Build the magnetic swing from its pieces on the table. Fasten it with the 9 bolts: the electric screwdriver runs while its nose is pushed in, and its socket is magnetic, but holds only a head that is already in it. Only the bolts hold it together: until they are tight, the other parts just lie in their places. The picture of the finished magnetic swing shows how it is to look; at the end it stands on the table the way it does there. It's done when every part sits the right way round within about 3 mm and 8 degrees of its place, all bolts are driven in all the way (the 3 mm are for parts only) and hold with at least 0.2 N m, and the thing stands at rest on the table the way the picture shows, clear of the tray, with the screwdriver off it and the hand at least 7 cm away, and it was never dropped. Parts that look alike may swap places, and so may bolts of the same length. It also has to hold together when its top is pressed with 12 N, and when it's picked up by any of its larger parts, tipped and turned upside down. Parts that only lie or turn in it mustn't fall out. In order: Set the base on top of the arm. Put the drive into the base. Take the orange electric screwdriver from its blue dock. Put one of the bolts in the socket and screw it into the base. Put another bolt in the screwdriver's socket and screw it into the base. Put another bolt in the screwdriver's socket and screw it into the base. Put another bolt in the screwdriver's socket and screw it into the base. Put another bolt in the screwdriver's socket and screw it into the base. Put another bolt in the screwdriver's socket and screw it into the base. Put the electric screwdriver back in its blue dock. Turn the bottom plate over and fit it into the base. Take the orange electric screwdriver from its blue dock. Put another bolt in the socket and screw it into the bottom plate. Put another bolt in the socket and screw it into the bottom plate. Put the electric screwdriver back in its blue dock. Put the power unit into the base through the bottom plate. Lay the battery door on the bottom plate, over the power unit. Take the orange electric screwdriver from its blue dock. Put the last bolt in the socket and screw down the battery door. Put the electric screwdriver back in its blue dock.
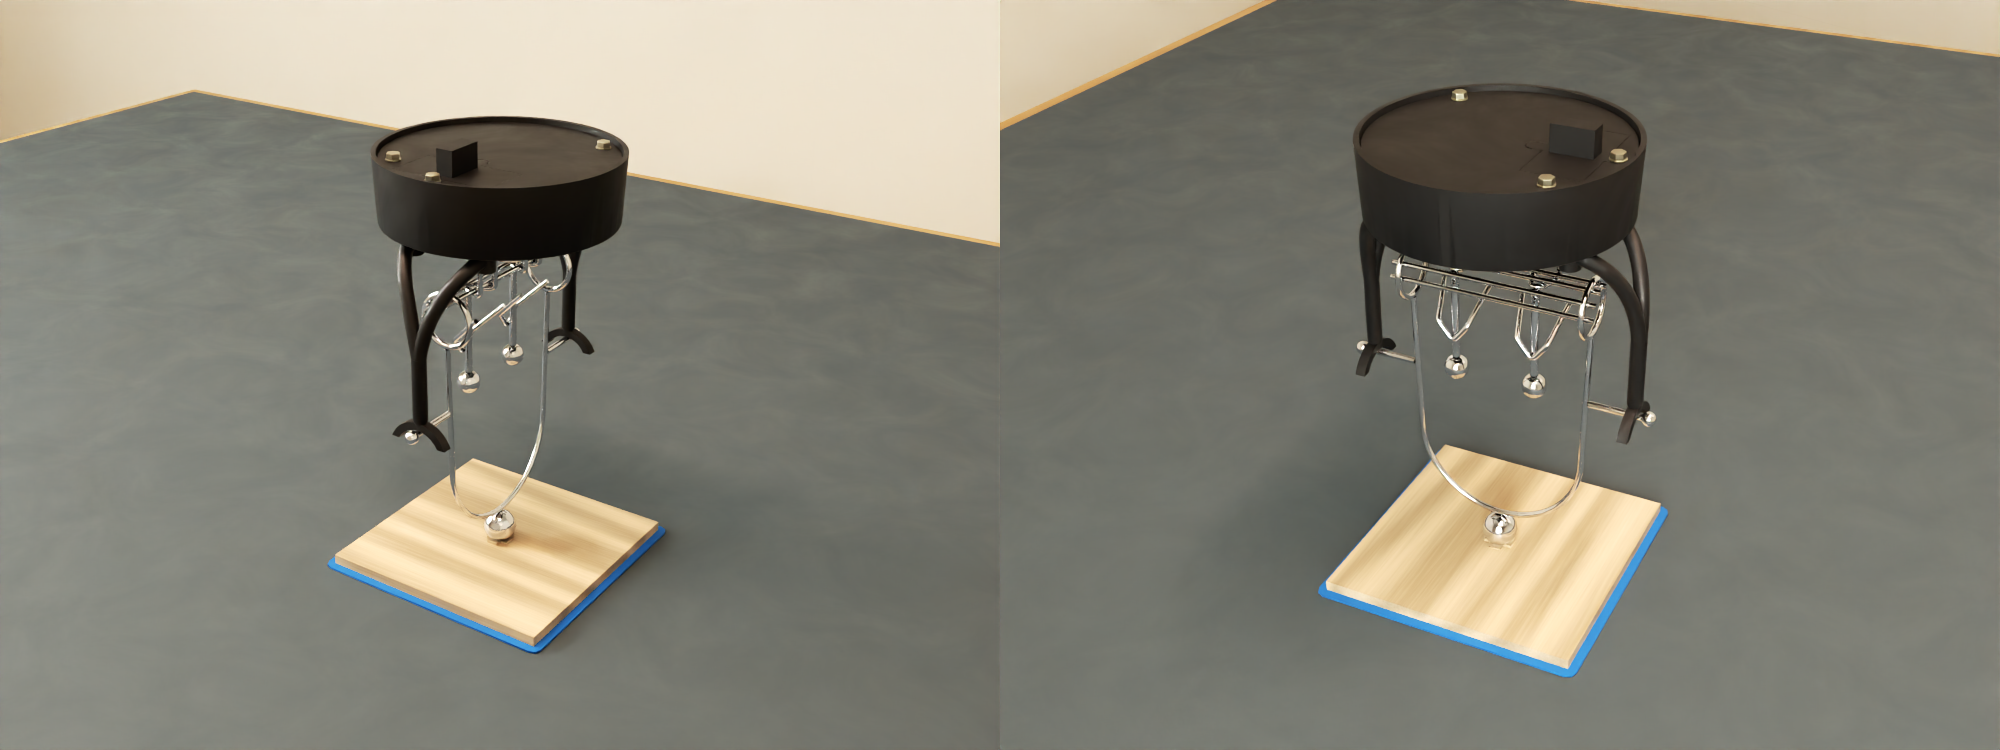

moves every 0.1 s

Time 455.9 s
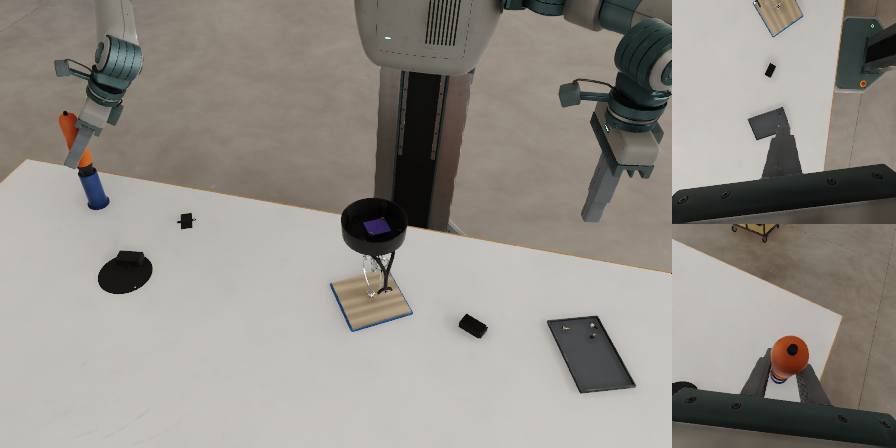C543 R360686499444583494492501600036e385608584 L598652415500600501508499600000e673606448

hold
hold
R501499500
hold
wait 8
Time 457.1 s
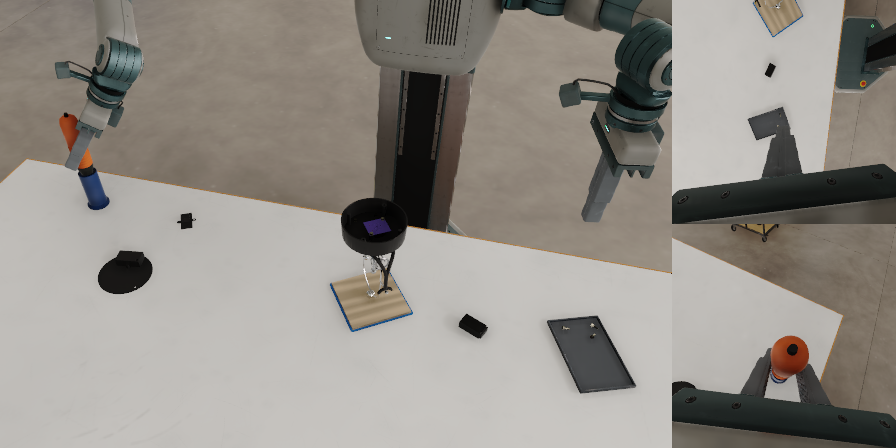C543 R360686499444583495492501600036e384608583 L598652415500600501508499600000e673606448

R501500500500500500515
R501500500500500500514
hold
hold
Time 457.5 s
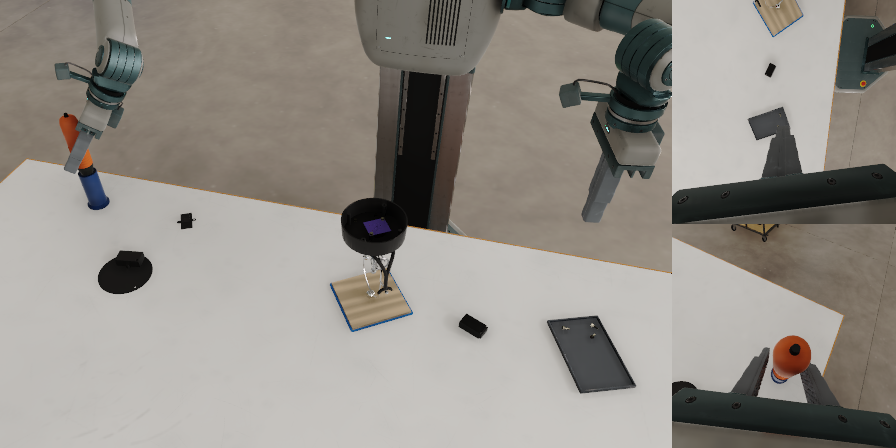C543 R360687499444583495492501600050e384608583 L598652415500600501508499600000e673606448

R501497502500500500504
R505492502
R510486502500500500511
R517476503
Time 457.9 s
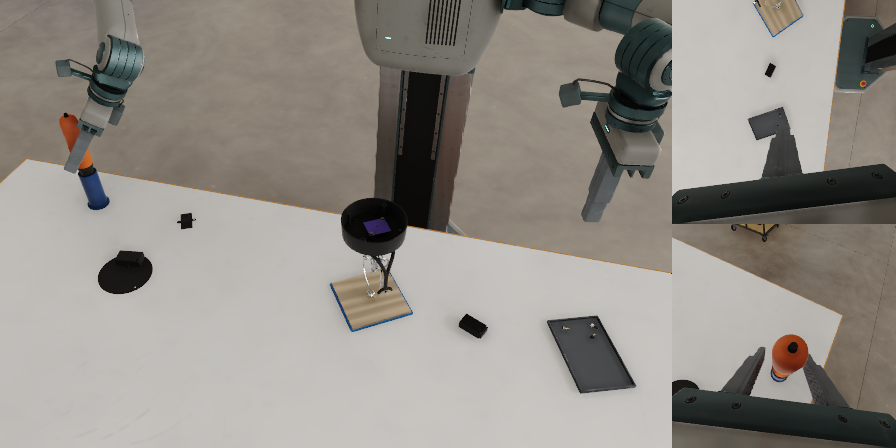C543 R361685500444583495492500600065e384608583 L598652415500600501508499600000e673606448

R522469504499500500506
R522468503
R519473503500500500503
R514480502
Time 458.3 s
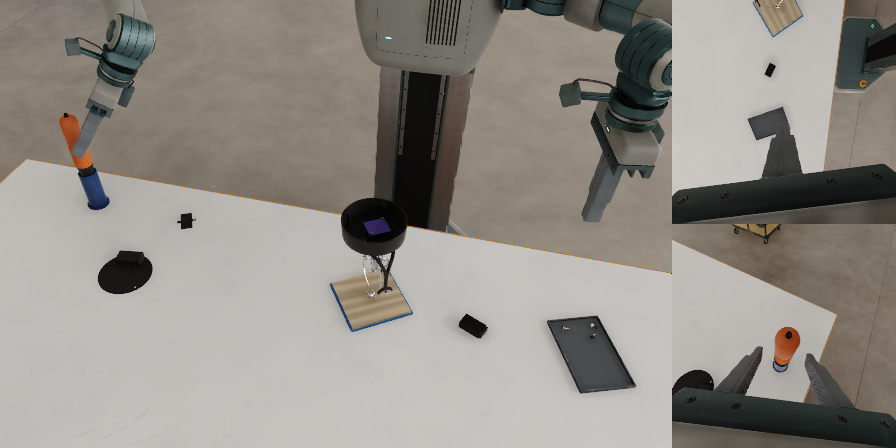C543 R368675500444583494491501600074e385607585 L598652415500600501508499600000e673606448

R510486502
R506491501
R504494501
R503496501
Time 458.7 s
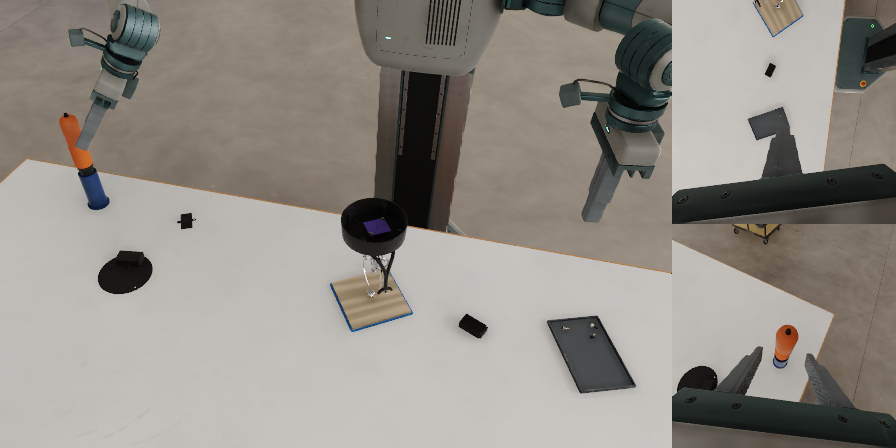C543 R371671501444583495491501600074e385607585 L598652415500600501508499600000e673606448

R502497501500500500504
hold
hold
R501498501500500500497
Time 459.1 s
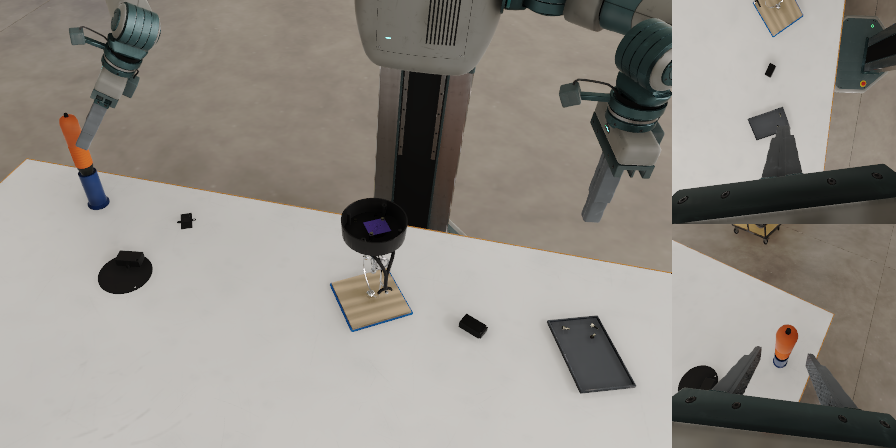C543 R371670501444583495491501600078e385607585 L598652415500600501508499600000e673606448

hold
hold
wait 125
R500496500
R500490501
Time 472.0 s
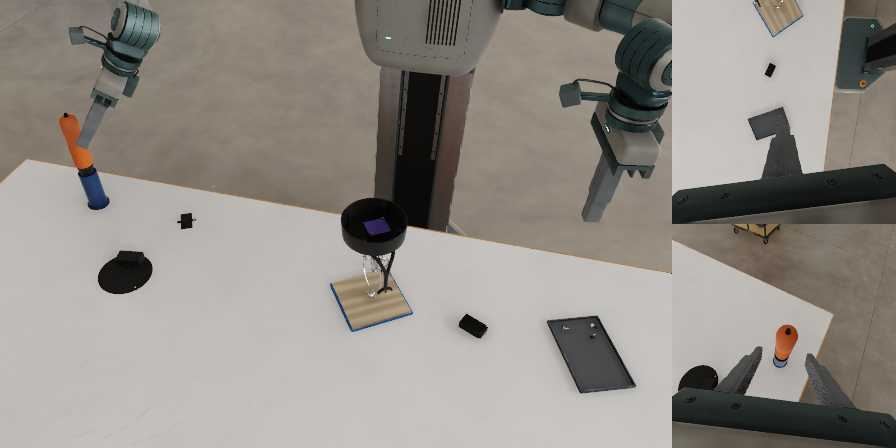C543 R371670501444583495491501600075e385607585 L598652415500600501508499600000e673606448

R500478501
R502464500499501500500
R505454495496506498500
R510454485491515493500
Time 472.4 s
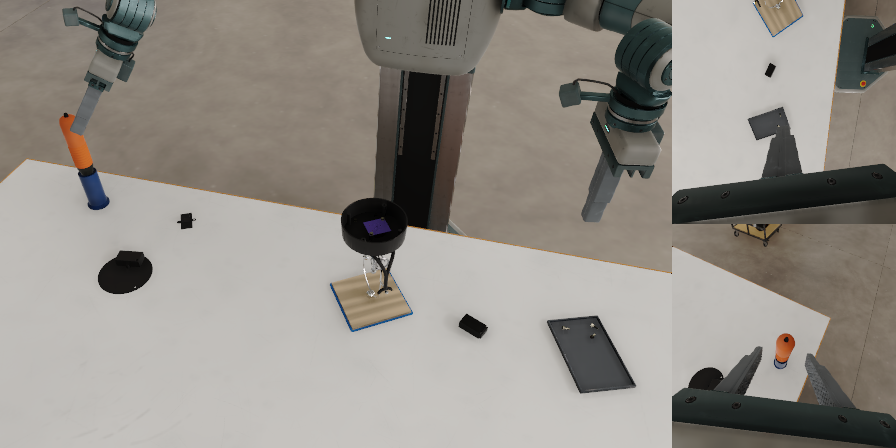C543 R371660500445583494493503600075e385606585 L598652415500600501508499600000e673606448

R514465476487524489503
R518486469484531486500
R519508467484535485494
R520528467484537485500e498493465
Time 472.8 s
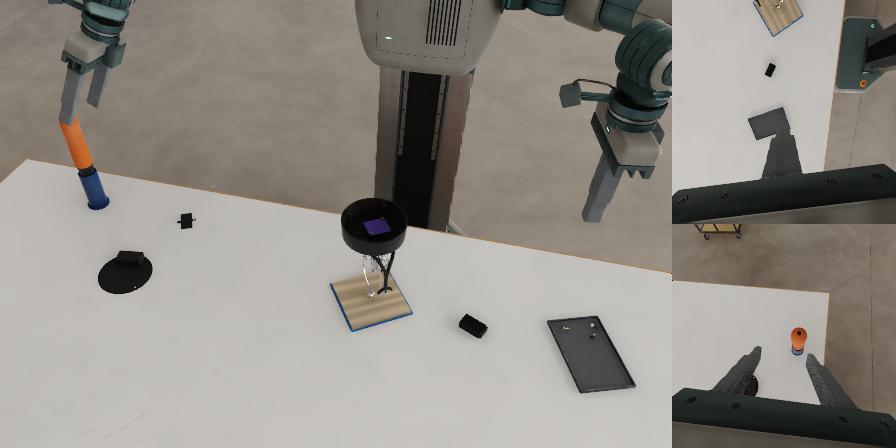C543 R377653490457590496529518594076e383602573 L598652415500600501508499600000e673606448

R521540468485538485495
R521549469487539485500
R521553468488540485500
R521555467490540485500
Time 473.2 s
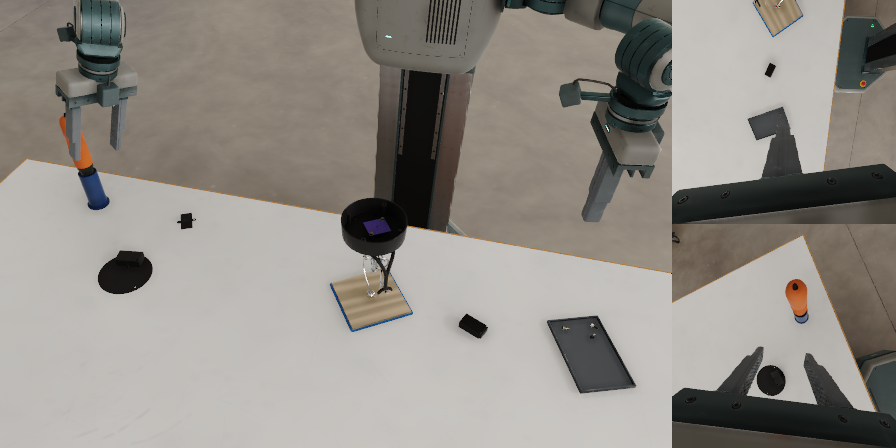C543 R384669479472596498572522565071e383602561 L598652415500600501508499600000e673606448

R522554466491540485500e503509463
R521553466493540486500
R519548468495538487497
R516542473496533489500
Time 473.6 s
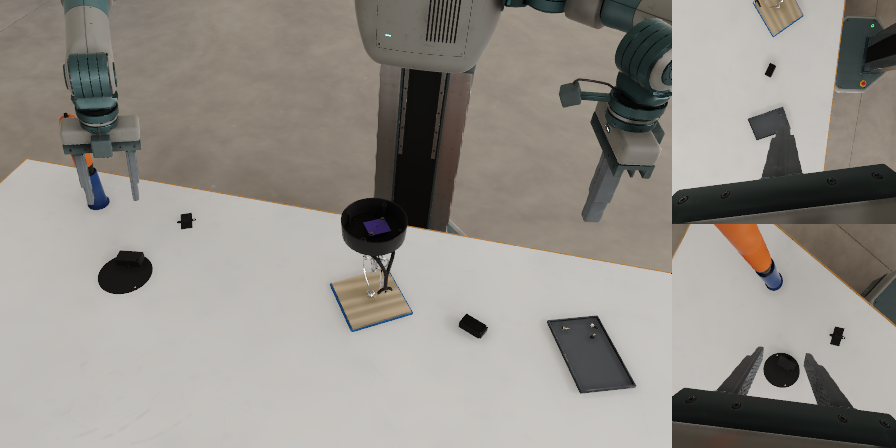C543 R392688466489599500597511521068e384606548 L598652415500600501508499600000e673605449

R513533479497526491500
R510523486498518494500
R507515491499512496500
R504508494499507498500
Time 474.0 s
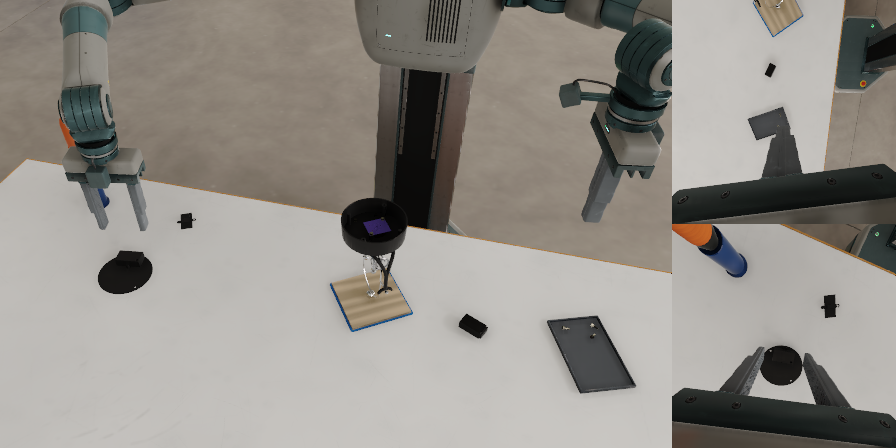C543 R396698460498600500600502494068e385610541 L598652415500600501508499600000e673605449

R502504497500504499500
R501501498e501498494
R501500499500501500500
hold
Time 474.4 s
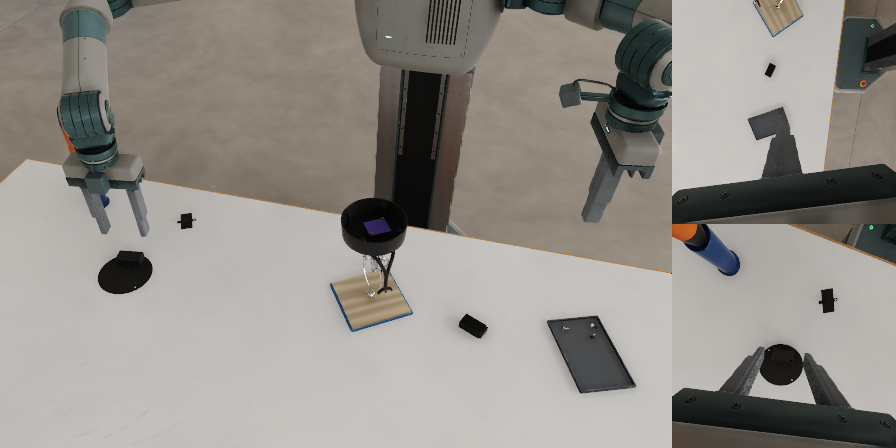C543 R396700458499600500600501490068e385610540 L598652415500600501508499600000e673606449

hold
hold
hold
R500499500
hold
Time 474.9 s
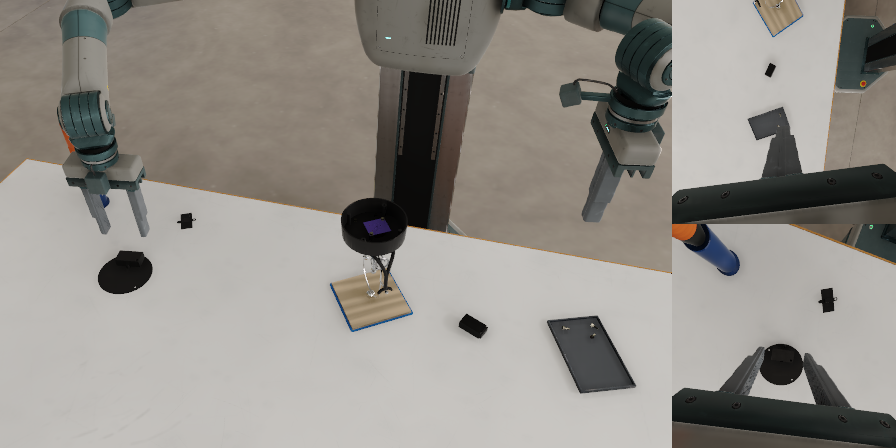C543 R396700458499600500600501490068e385610539 L598652415500600501508499600000e673606449

hold
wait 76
R501504498
R500509495
R500517491
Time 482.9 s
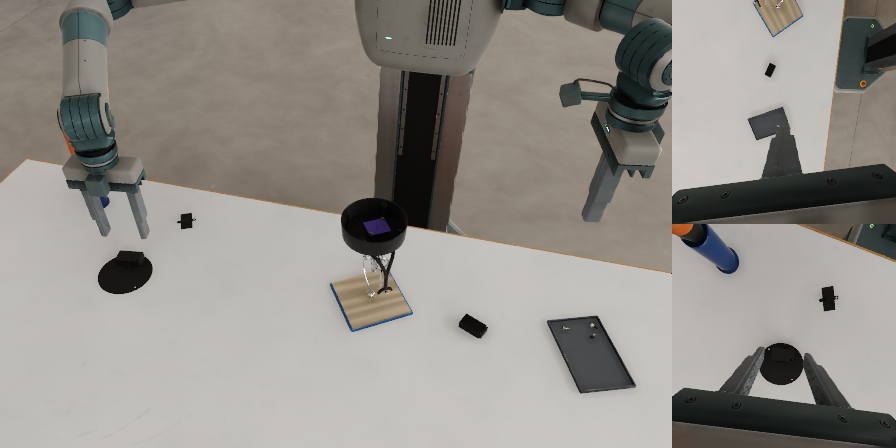C543 R396701457499600500600501490068e386610538 L598652415500600501508499600000e673606448

R499523489499501499500
R500526491
R500525495
R500520498
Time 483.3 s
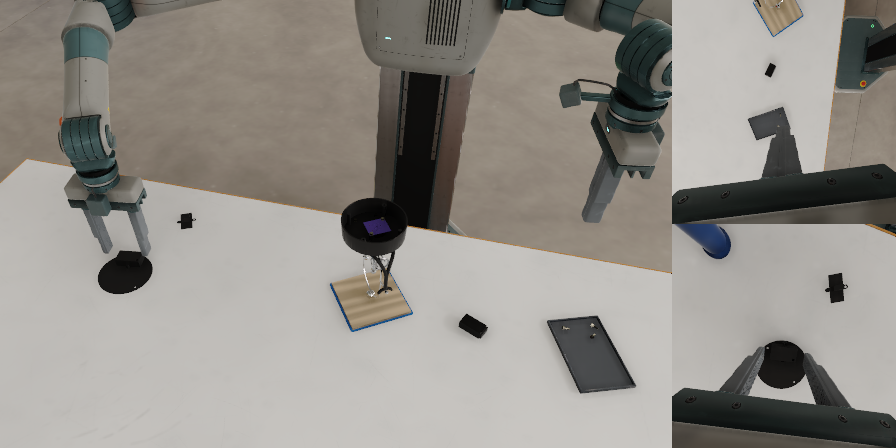C543 R396710454500600500599500489068e387614534 L598652415500600501508499600000e673606448

R500515500500500501500
R500510500
R500506501
R500503501
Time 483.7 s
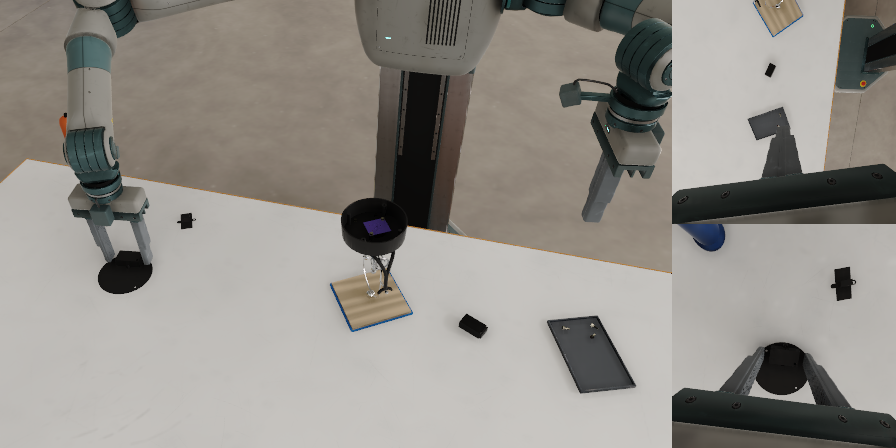C543 R396715454499600500599501489068e388616532 L598652415500600501508499600000e673606449

R501501501
hold
hold
hold
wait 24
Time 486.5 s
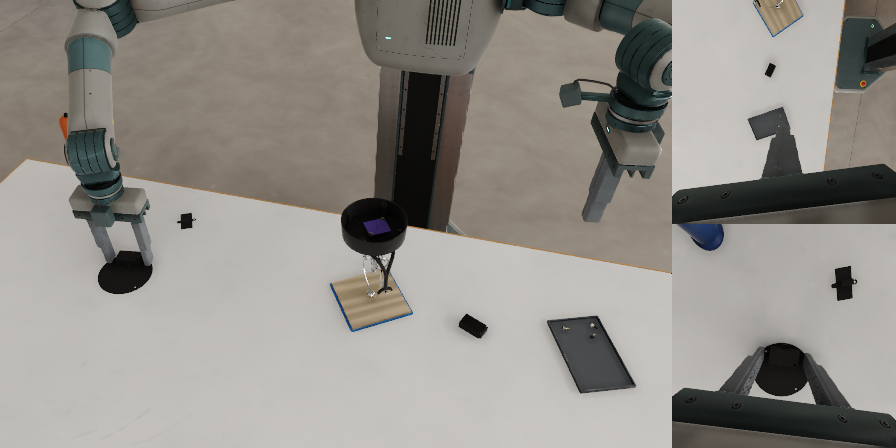C543 R396715454499600500599501489068e388617532 L598652415500600501508499600000e673606449

R500499501500500500460
R500499501500500500460
R500499501500500500460
R501499501500500500490
R501499501500500500490
R501499501500500500490
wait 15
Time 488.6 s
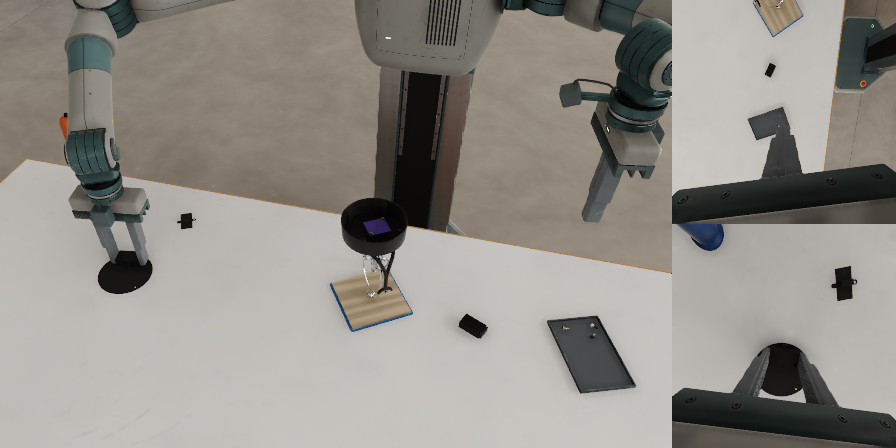C543 R396715454499600500599500489048e388617532 L598652415500600501508499600000e673606449

R501495501 L496499503501502501500
R501487501 L490497506503506504500
R505474501499497498500 L477495512507512509500
R511460502498493495500 L465492518510518515500
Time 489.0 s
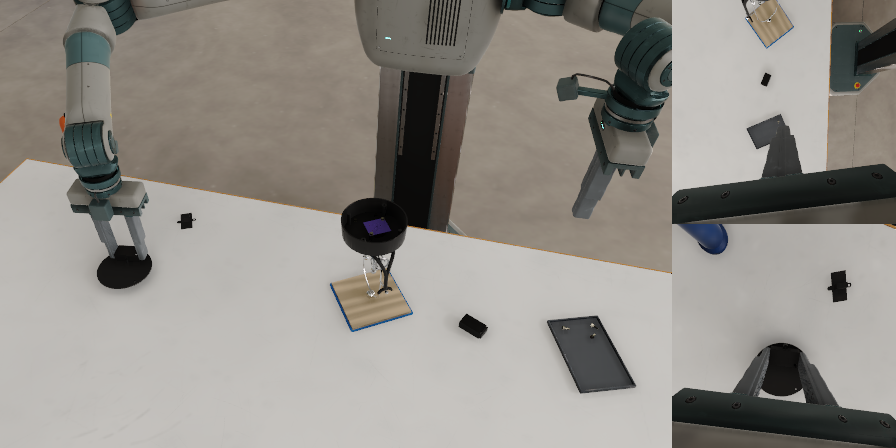C543 R397710454501600499600499491048e387615534 L593651417494600506518495598000e672606448

R522452502496485490500e495483514 L453490523512523521500
R534451504494477485500 L446489526512526525500
R544455504491470480500 L441488529511527529500
R551461505488467478500 L441488531510527531500
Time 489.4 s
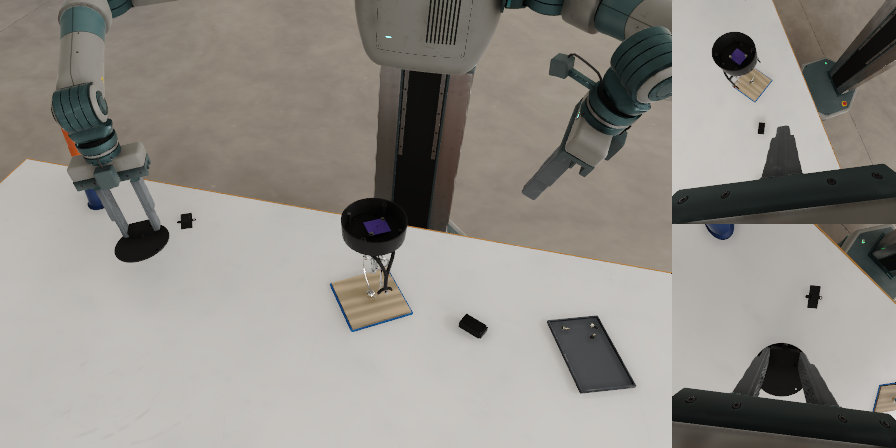C543 R408694455520598494596482521048e385610540 L574647426470592526550492586000e667611445

R553464505484466478500 L441486531509526533500
R554466505481467478500 L441484529507525534500
R555466504479468478500 L441482529505523536500
R554466503477469479500 L442482528503521537500e478539494
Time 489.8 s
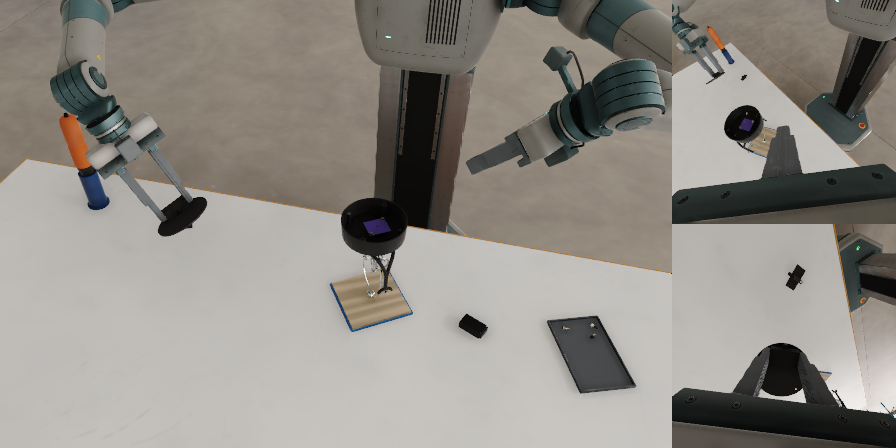C543 R427682456548587486573470561048e384611548 L552642436447571546573512567000e660622442

R554465502474470480500e499506511 L443483528502518538500
R553464503472472480500 L444483527501516539500
R553462504470474481500 L445482528500514540500
R552463505468476481500 L446482528499512541500
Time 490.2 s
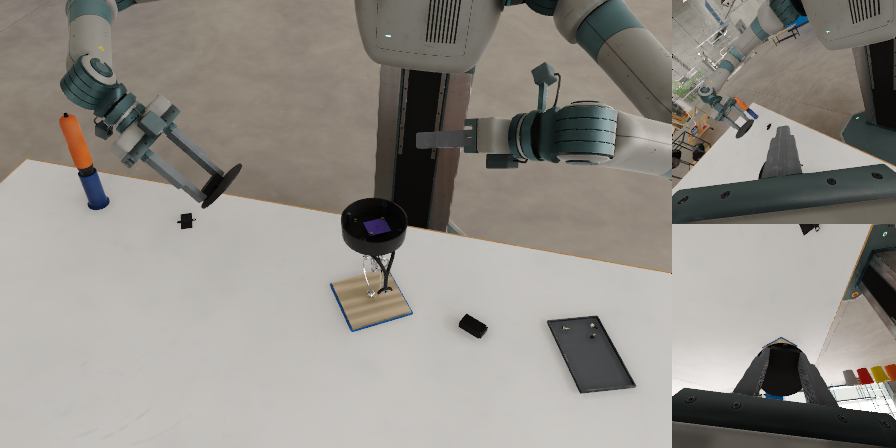C543 R445669457571567480541483590048e384613552 L532637446431540560572546552000e651638441

R551462505466478482500 L447481527498509541500
R550461505464480482500 L448481525498506541500
R550461505463483483500 L454482522498504537500
R550461505462485483500 L463485518498502531500
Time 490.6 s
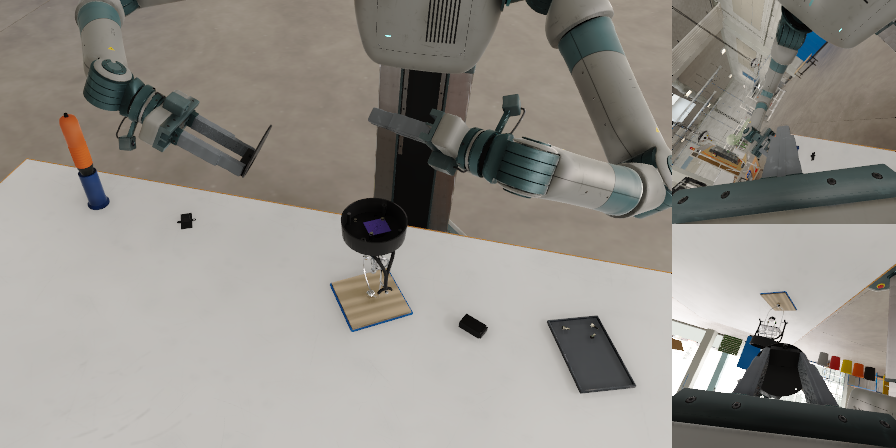C543 R463656458588541475518520596048e384617556 L514631454425507565546576545000e635659445

R549461504461488483500e502517498 L474489513498500523500
R549461504460490483500 L483492508499499516500
R548461503460493484500 L490494505500499511500
R547462504460496485500 L494496504500499507500
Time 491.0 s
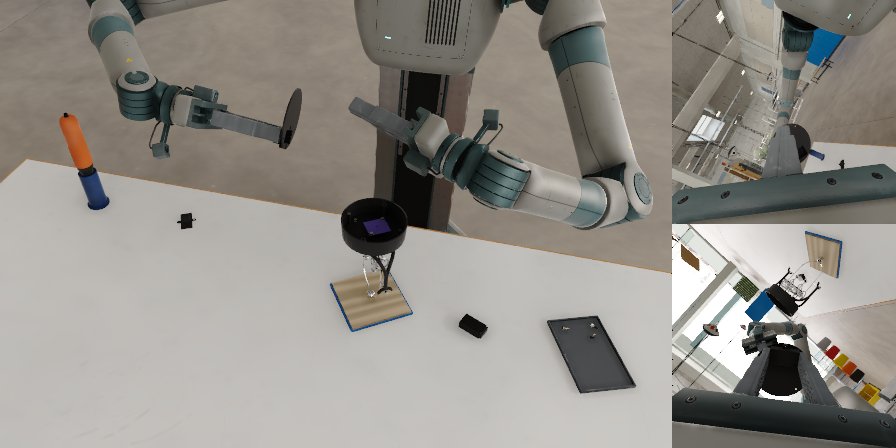C543 R480643458596510474515560578048e384624555 L507628457424492565530584545000e626670449

R541466504464499486500 L496498503
R534471505469500488500 L498499503500500502500
R525478504477501491500
R518484503484502493500 L500499501
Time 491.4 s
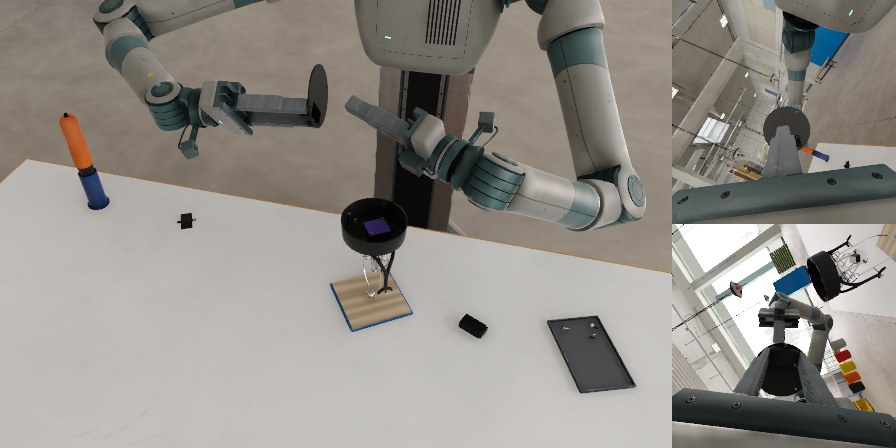C543 R491633459596488474524582552048e387634553 L506628458425490565528585545000e624672450

R513489503490501496500
R508493503493501497500e505515497
R506495502 Le501498497
R504497502498500499500e504513499
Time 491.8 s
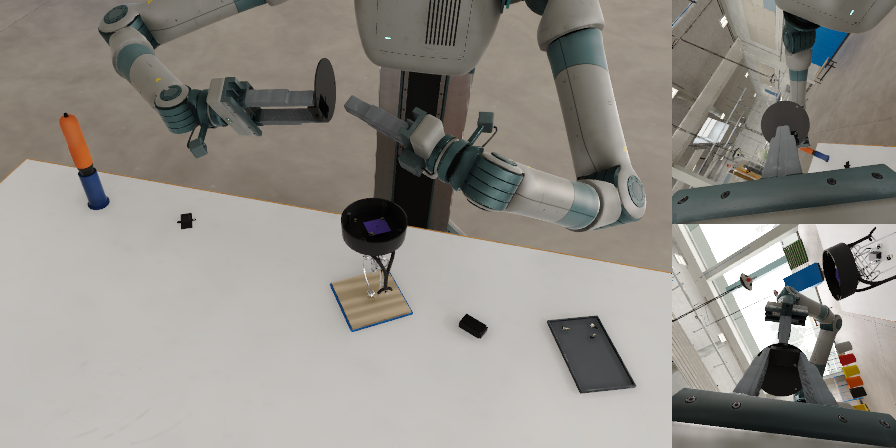C543 R494631460595482474528585545048e389640552 L506628458425491565528585545000e624672450

hold
R502499501499500500500e504510500
R502499501
hold
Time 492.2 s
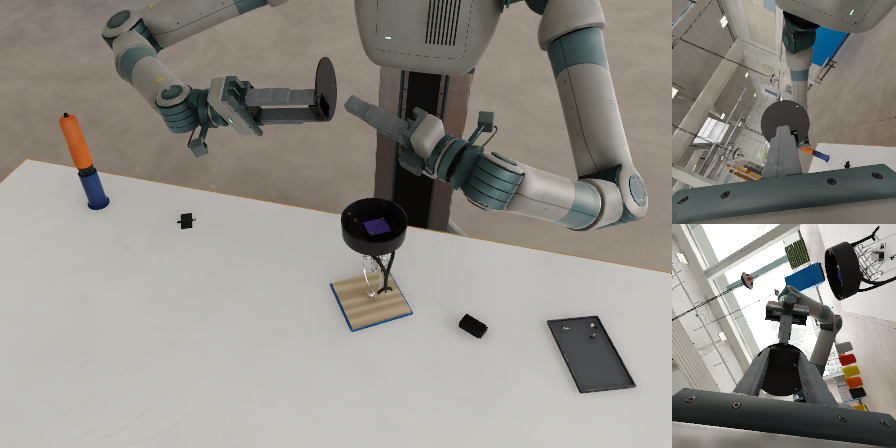C543 R494631460595482475528585545048e390642553 L506628458425491565528585545000e624671449

hold
hold
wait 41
L498500502
L491502504
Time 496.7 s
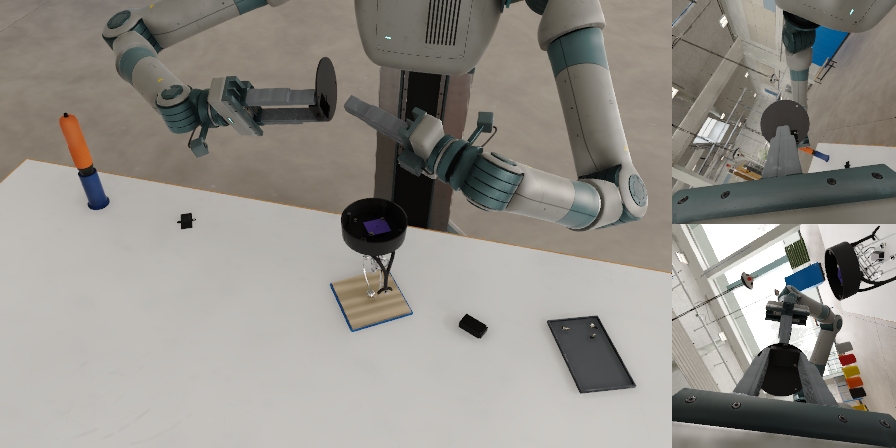C543 R494631460595482475528585545048e390643553 L505628458425490565528585545000e624671449

L485503506
L481504508
L482504507
L486502506
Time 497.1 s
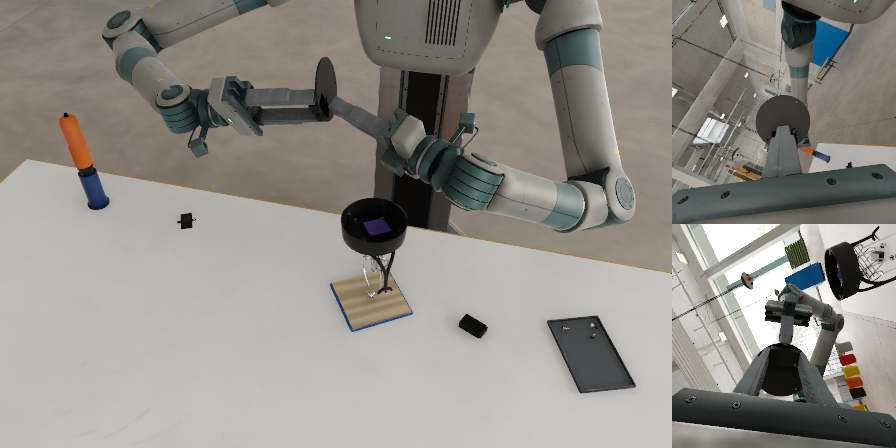C543 R494631460595482475528585545048e390643553 L499630460425490565528585545000e619672449

L490501504
L493500503
L495500502
hold
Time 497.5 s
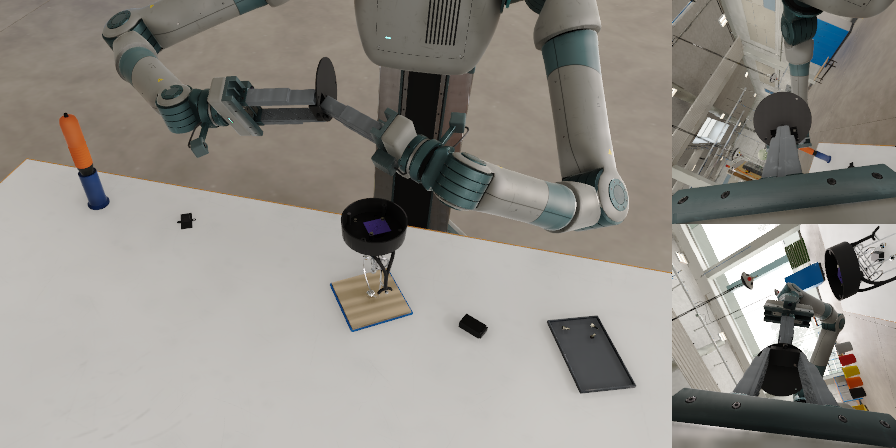C543 R494631460595482475528585545048e390643553 L496630461425490565528585545000e616673449

hold
hold
L501499501
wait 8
L501499501500500500540
L501499501500500500540
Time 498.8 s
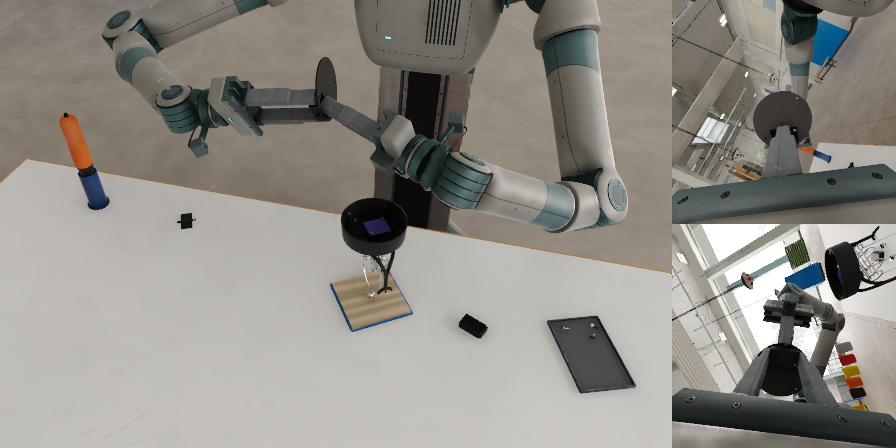C543 R494631460595482475528585545048e390643553 L495630461425491565528585545003e616673449

L501499501500500500540
L502499501500500500519
hold
hold
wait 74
